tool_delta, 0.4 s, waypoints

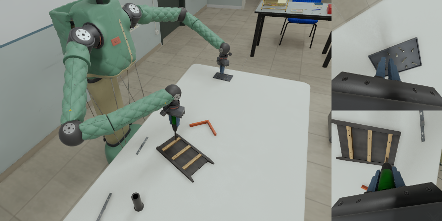R -14 844 879, 0 100 -1, -89 0 46, 31. L 407 974 1615, -1 100 -1, 41 -1 -91, 10. Camera 1011, -5 65 76, 100 8 0

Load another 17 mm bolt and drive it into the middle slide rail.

R500500504500500500469 L493498515501501500501
